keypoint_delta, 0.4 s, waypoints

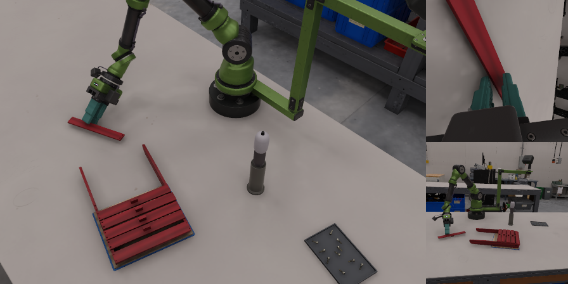R -379 886 927, -49 65 -59, -41 -76 -50, 17. Camera 910, 0 73 68, 100 0 0

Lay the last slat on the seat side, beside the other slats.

R498500496497496499501503504
